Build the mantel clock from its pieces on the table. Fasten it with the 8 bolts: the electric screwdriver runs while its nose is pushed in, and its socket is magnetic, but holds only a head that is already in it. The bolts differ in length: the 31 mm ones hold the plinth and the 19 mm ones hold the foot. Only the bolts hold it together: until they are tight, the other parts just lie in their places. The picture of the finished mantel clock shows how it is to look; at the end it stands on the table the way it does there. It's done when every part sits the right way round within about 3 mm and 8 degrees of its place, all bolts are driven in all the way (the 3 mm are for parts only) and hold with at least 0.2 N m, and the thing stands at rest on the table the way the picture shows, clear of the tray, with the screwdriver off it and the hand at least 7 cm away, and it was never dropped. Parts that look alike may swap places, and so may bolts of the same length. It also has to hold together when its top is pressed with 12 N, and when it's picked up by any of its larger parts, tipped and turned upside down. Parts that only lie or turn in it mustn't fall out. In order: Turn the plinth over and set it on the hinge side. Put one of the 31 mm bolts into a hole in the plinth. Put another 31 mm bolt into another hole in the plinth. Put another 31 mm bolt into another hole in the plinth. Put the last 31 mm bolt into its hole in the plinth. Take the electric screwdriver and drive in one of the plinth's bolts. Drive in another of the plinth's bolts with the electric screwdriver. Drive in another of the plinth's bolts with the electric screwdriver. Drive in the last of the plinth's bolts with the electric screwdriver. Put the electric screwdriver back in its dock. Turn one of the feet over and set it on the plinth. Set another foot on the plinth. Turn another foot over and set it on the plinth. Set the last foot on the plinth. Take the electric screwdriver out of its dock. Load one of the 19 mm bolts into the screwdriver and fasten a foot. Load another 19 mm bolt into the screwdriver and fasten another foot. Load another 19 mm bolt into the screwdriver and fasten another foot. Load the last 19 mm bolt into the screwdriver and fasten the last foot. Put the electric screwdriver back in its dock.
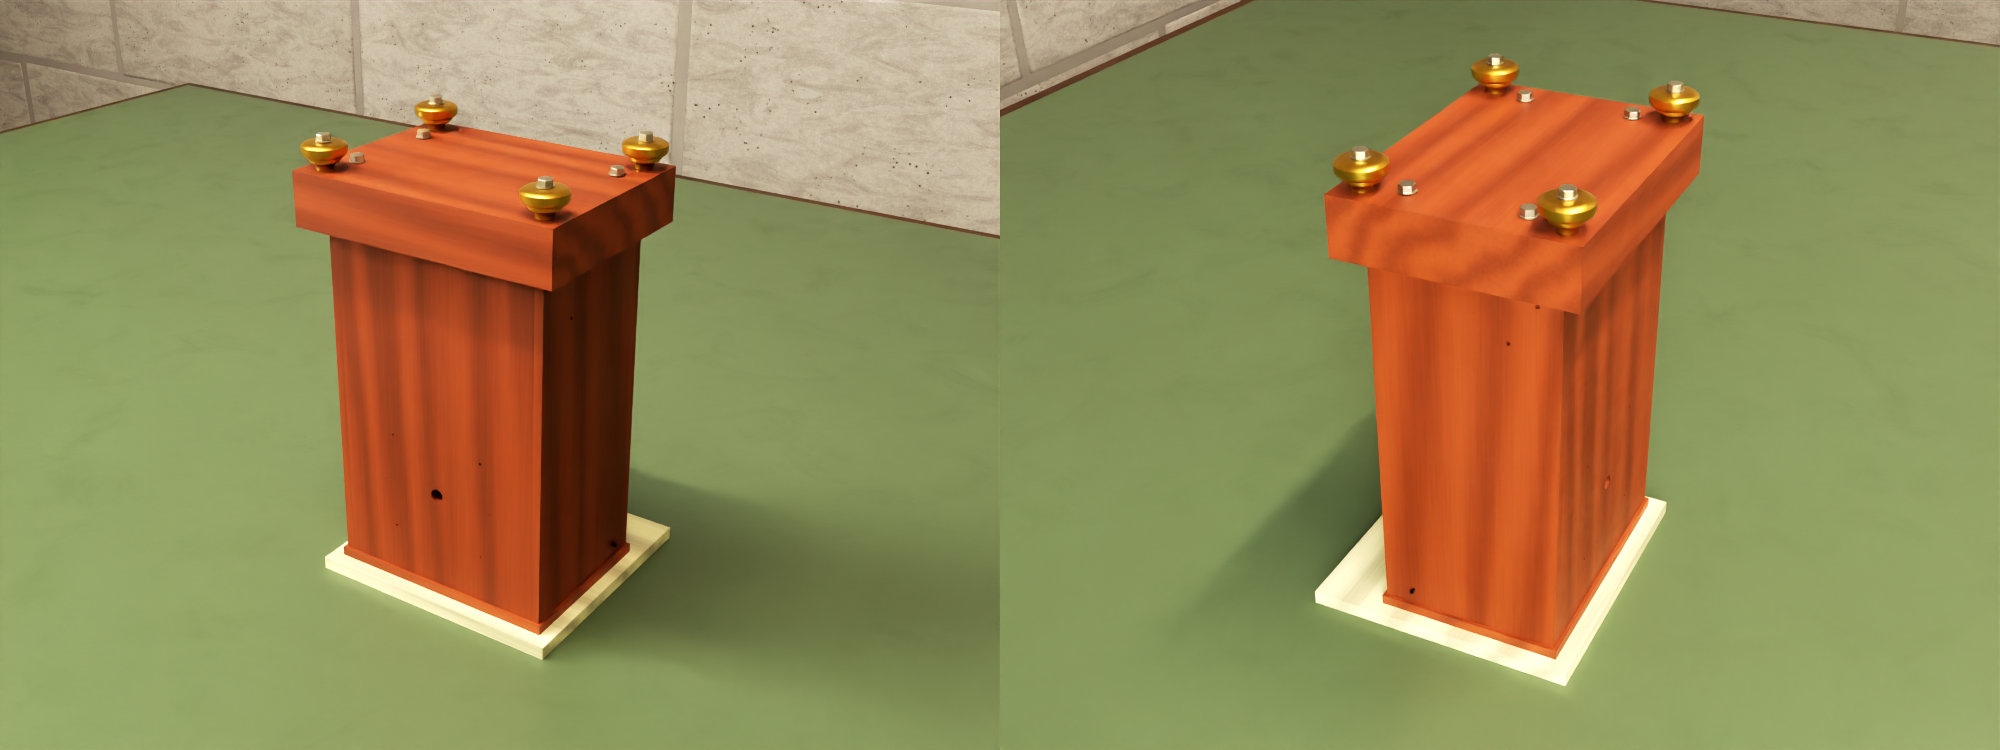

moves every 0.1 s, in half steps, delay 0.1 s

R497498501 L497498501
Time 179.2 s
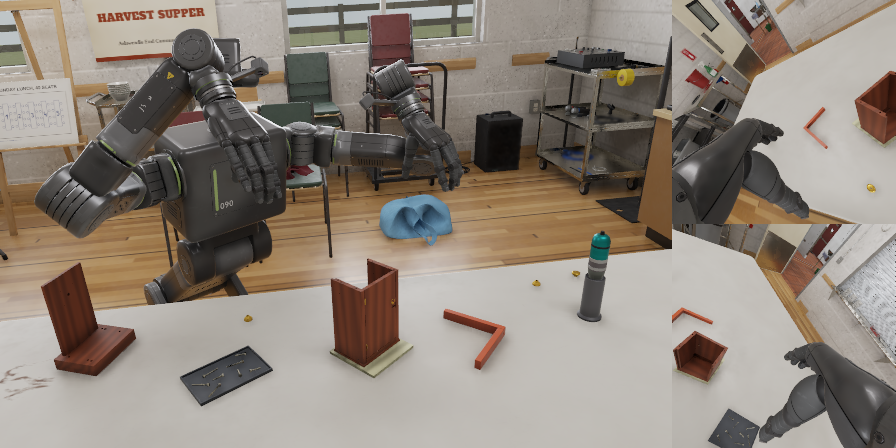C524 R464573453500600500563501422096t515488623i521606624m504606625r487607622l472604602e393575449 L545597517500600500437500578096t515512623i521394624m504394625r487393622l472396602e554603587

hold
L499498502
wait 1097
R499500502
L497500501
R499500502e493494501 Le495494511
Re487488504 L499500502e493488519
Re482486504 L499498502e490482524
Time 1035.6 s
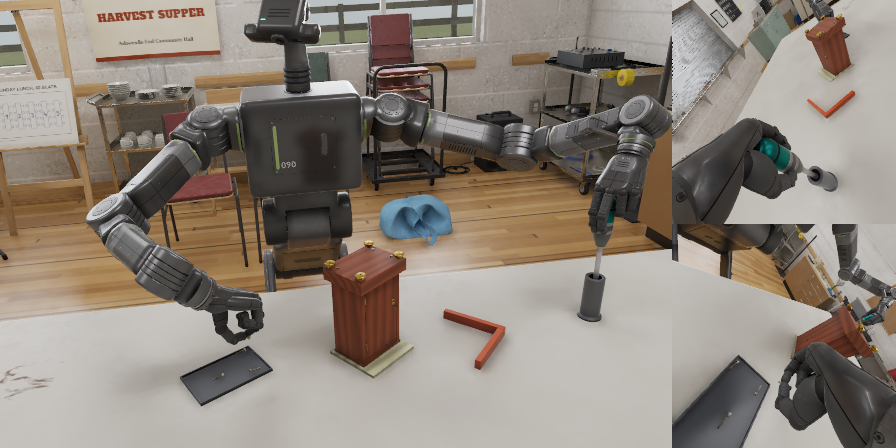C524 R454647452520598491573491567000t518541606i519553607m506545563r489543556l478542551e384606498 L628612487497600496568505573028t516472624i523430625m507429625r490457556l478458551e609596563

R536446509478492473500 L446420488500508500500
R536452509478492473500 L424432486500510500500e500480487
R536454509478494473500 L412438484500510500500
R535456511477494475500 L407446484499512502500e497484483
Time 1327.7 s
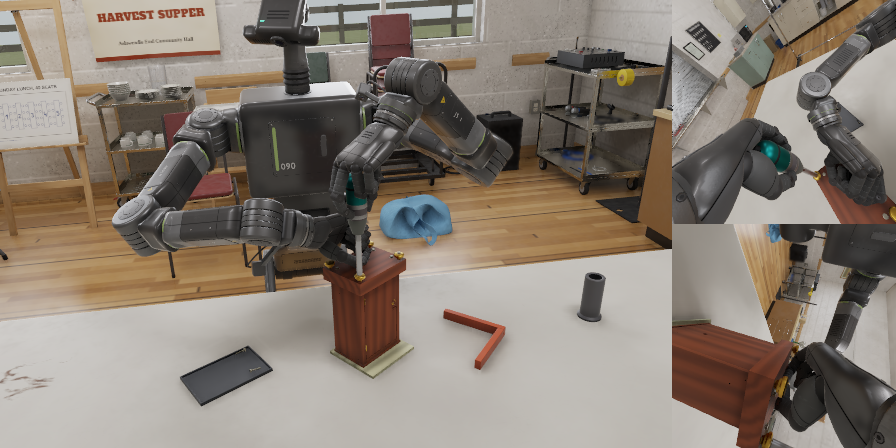C524 R511619466583550474530501595000t517539605i519556606m507544568r490541560l478540555e401605490 L506585451497600497579504561026t515473624i523432625m506431625r490457556l478458551e572584509

hold
hold
hold
hold
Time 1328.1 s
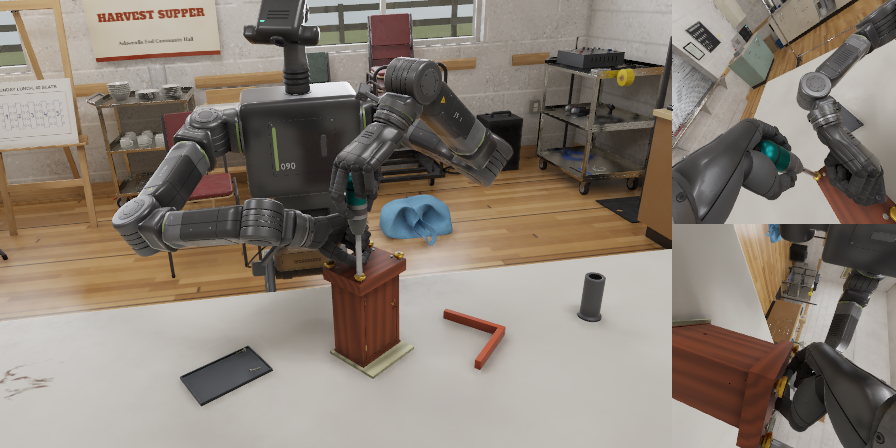C524 R511619466583550474530501595000t517539605i519556606m507544568r490541560l478540555e401605490 L506585451497600497579504561026t515473624i523432625m506431625r490457556l478458551e572584509

hold
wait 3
L499492502
L501486503
L499470502
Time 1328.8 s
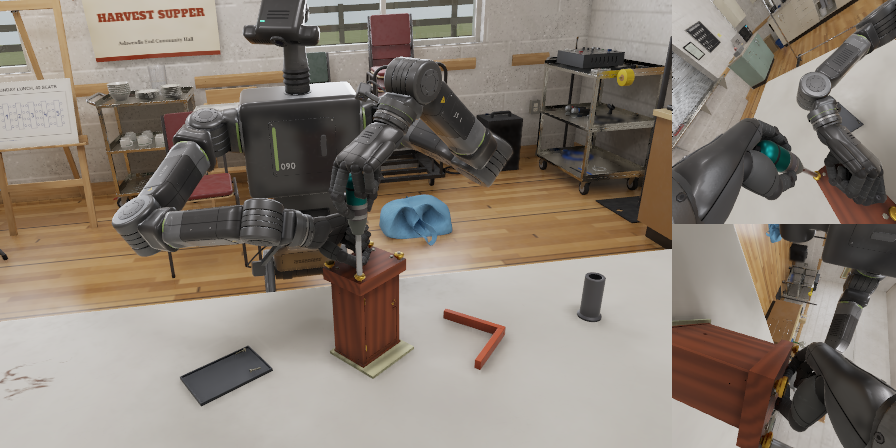C524 R511619466583550474530500595000t517539605i519556606m507544568r490541560l478540555e401605490 L506585451497600497579504561026t515473624i523432625m506431625r490457556l478458551e571584509

L499450502
R499506502 L498446504
R499500502m500500499 L499454502
R496486503502502501500 L499466502
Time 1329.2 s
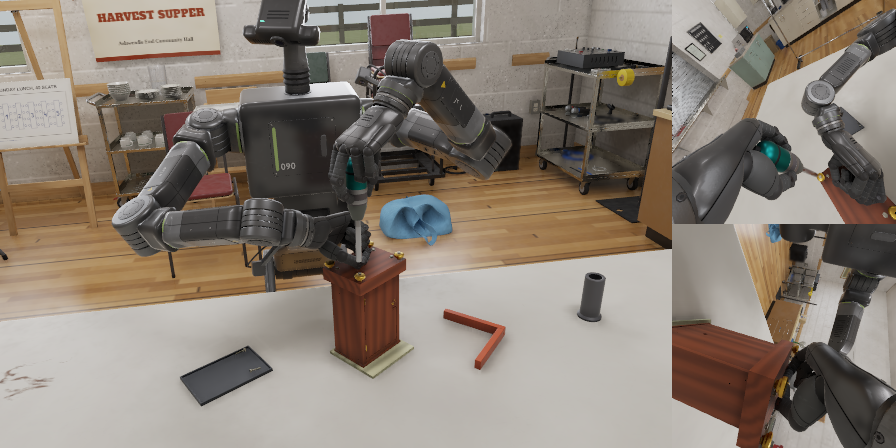C524 R511619466582550474530501595000t517539605i519556606m507544568r490541560l478540555e401605490 L506577451497600497579504561026t515473624i523432625m506431625r490457556l478458551e570579507

R494464504504508500500i500499500 L499480502
R476450508510518498500t500498501i500501501m500500503r500500502l500500502 L499490502
R449452512518528500500
R509512500496492500500
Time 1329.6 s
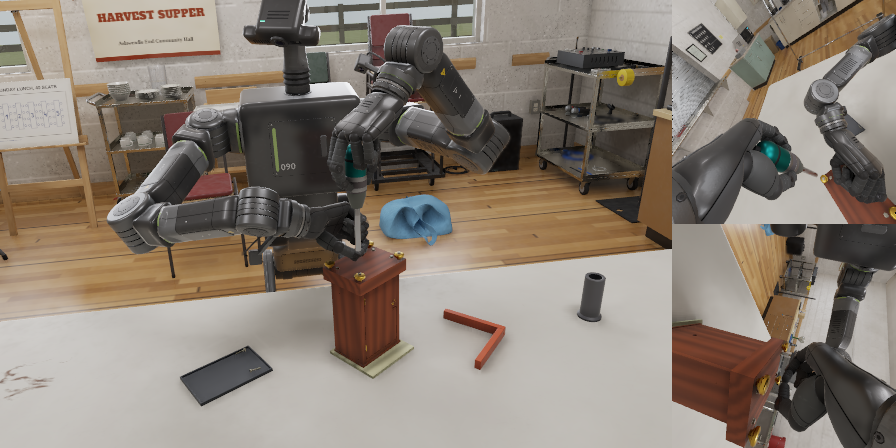C524 R508612467579552469539495592000t518539605i519556607m507543568r490541561l478540556e393601492 L506573450497600497579504561026t515473624i523432625m506431625r490457556l478458551e569576507

Rt500499501m500500502r500500502l500500502
Rm500500502 L504500500
Rm500500502r500500502
Rm500500502r500500502l501500501
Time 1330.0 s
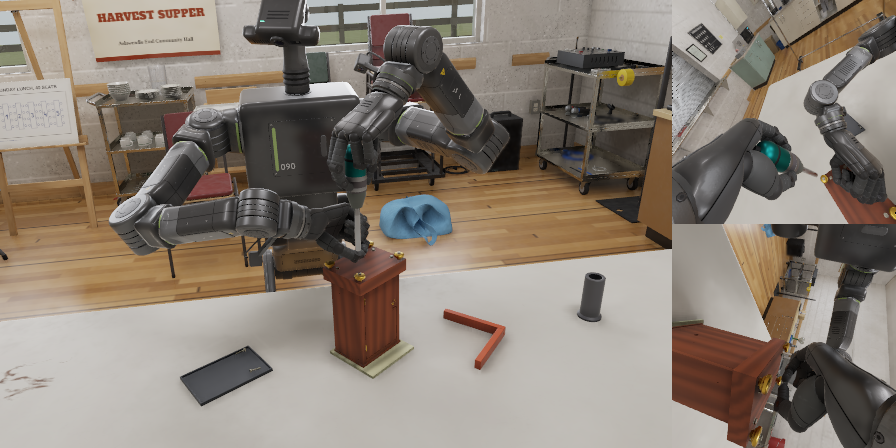C524 R511615466581551472533498594000t518537606i519557608m507543571r490541563l478540558e399604490 L506573450497600497579504561026t515473624i523432625m506431625r490457556l478458551e569576507

R491496504502504501500m500500502r500499502l501499502
R444478509521534499500m500500502l501500501e424488522 L498496504
R388460517541566499500i500501500l500499501 L498494504
R377472516544570498500 L493494505
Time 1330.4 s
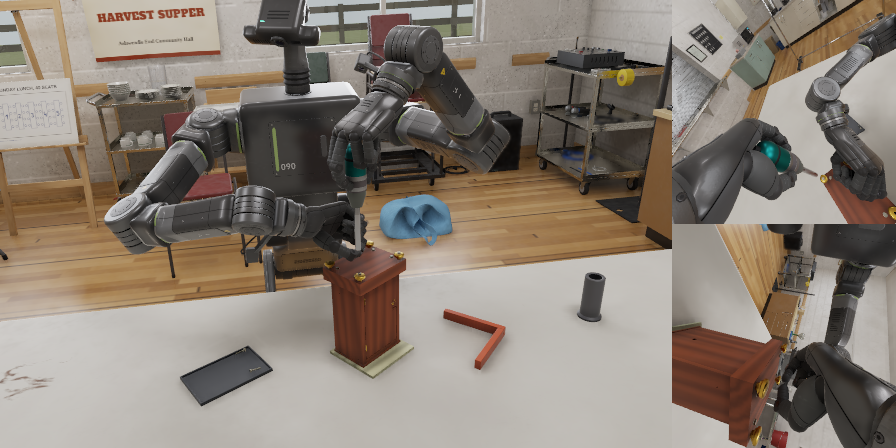C524 R506613467578553467543493590000t518537607i519557608m507543573r490540566l479539560e393603492 L506573451497600497579504561026t515473624i523432625m506431625r490457556l478458551e569576507

R406498508538558497500t500499500e395470561
R432520497534550499500
R443526489533550501500t500498500i500501500
R447530489533550501500t500499500
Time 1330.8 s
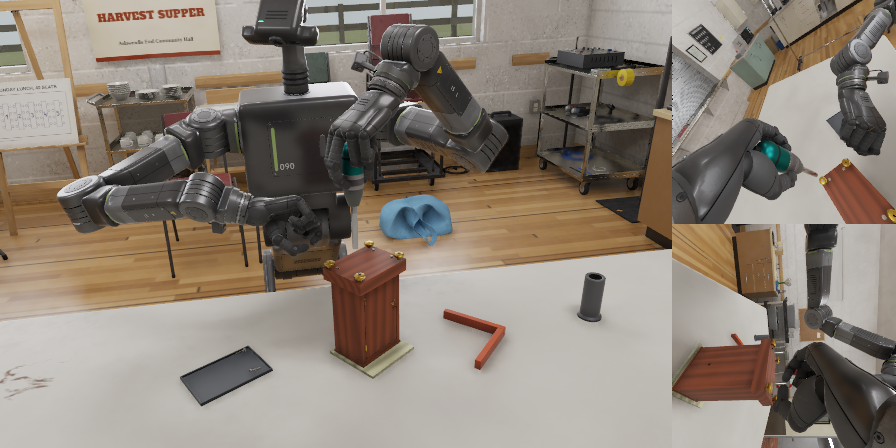C524 R484612467559565452577470556000t518537607i519558608m507543574r490540566l479539560e368596505 L505572451497600497579504561026t515473624i523432625m506431625r490457556l478458551e569576507

R449530490532550499500t500499500i499501500
R449532490532550499500 L500494504
R453536487534550499500t500499500i500501500
R456538484533550501500i500501500
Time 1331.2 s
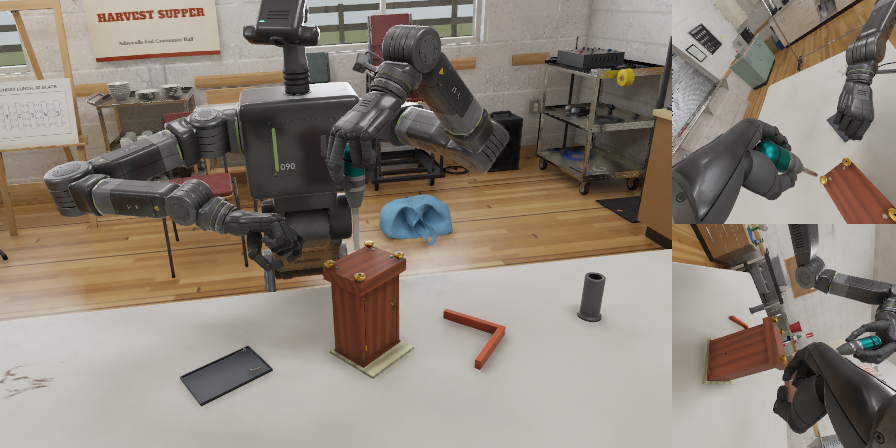C524 R472619464541576450591461515000t518536607i518559608m507543574r490540566l479539560e359590513 L505573451497600497579504561026t515473624i523432625m506431625r490457556l478458551e569576507

R455542482533552501500t500498500i500501500
R459544479531552500500t500499500
R459548479531552500500
R460552477531552500500
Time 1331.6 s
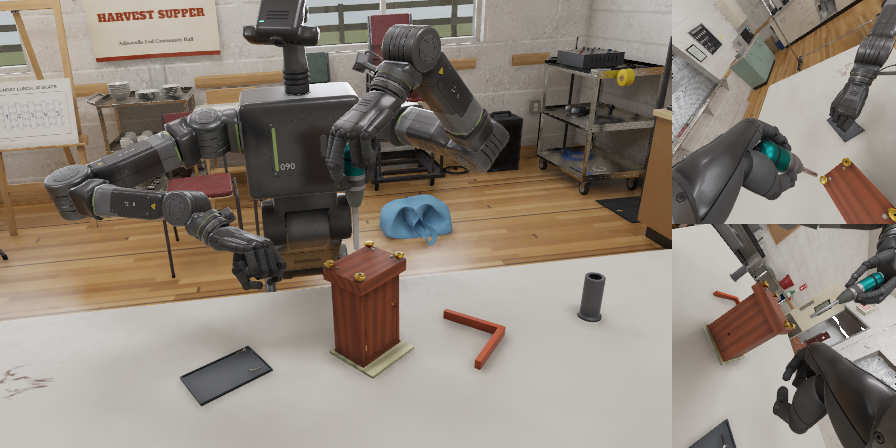C524 R461629460524588458589463472002t518534606i518560608m507543574r490540566l479539560e356595517 L505572451497600497579504561026t515473624i523432625m506431625r490457556l478458551e568576507

R461556475531550500500
R464564473531550500500
R465572471531550500500
R476574477529544501500
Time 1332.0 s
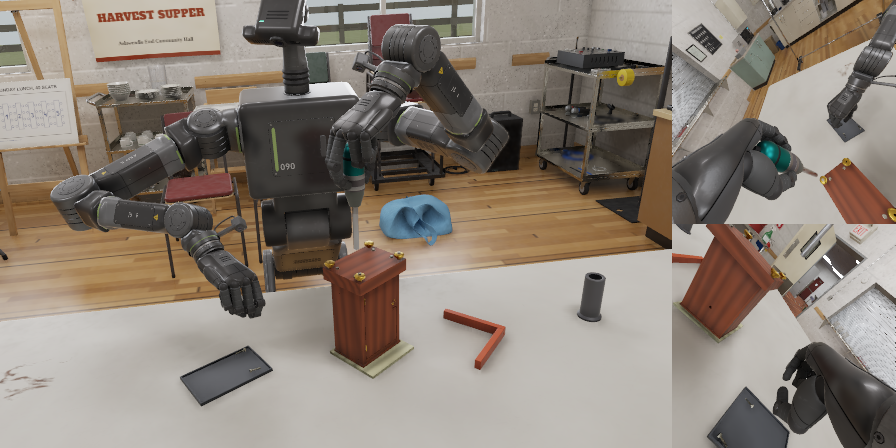C524 R452642455511596474570474433002t518534606i518560608m507543574r490540566l479539560e358602517 L505572451497600497579504561026t515473624i523432625m506431625r490457556l478458551e568576507

R490572484522536500500
R505560494513522500500e525528486
R513544502506510501500
R513524505
